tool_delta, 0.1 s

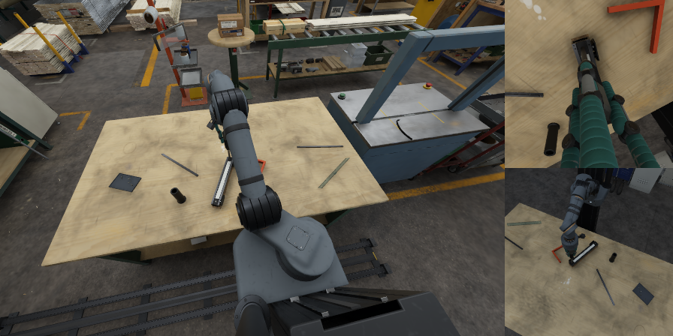R -133 643 615, 1 100 -2, 96 0 28, 31. Base. Camera 858, 0 83 56, 100 0 0

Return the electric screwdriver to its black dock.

R500500497500499503469
